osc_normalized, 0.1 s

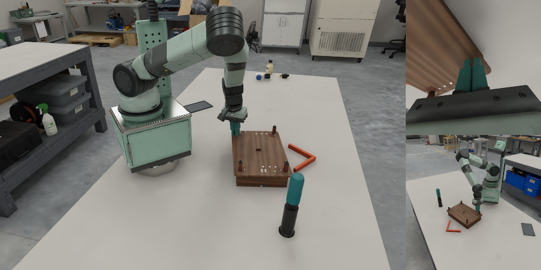R 81 339 91, -6 15 -99, -82 -57 -4, 6. Camera 920 -245 697, -76 39 -52, 46 89 -2

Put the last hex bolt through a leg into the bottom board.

[-0.006, 0.002, 0.000, 0.000, 0.000, 0.000, 1.00]
